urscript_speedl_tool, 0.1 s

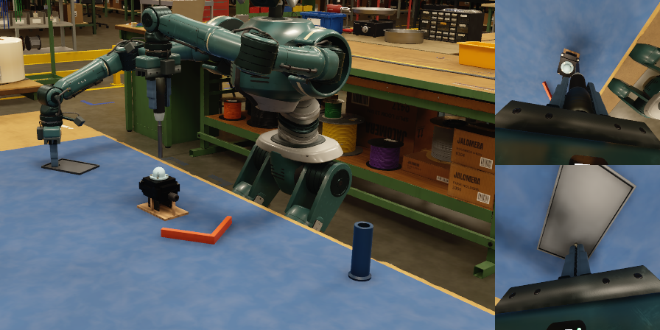R -583 602 1927, 0 100 0, 23 0 -97, 2. L -216 345 1627, 0 100 0, 66 -1 75, 34. Base. Camera 1377, 1 30 96, 100 -2 0

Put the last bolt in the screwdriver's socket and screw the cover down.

speedl(in_tool([0.011, 0.032, -0.077, -0.13, 0.11, 0.04]), a=5) # right
rq_move(255) # right
speedl(in_tool([0.018, -0.006, 0.001, 0.00, 0.00, -0.66]), a=5) # left
rq_move(255) # left
set_base([0.000, 0.000, 0.00])
